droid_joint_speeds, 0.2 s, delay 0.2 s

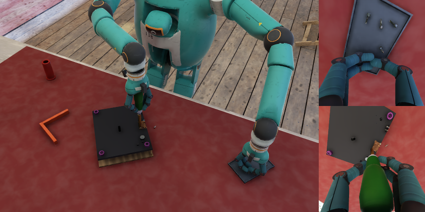R joints 100 9 -69 50 86 -90 -96, 518 105 180, 0 2 -100, -92 39 1, 17, tips 0 -17 145, 12 21 146, -12 13 146. L joints 79 72 -109 60 -60 53 68, 482 540 11, 0 0 -100, 27 96 0, 0, tips 0 5 128, 12 -4 130, -12 -4 130. Torso joints 475. Base. Camera 1147 494 918, -64 -31 -70, -44 90 1

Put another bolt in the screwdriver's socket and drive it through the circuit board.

[0.05, 0.02, 0.06, 0.06, 0.04, -0.06, 0.05, 0.98, 0.000, 0.000, 0.000, 0.000, 0.000, 0.000, 0.000, 0.000, 0.000, -0.20, 0.26, 0.39, 0.30, 0.35, -0.03, -0.95, 1.00, 0.000, 0.000, 0.000, 0.000, 0.000, 0.000, 0.000, 0.000, 0.000, 0.000, 0.000, 0.000, 0.00]
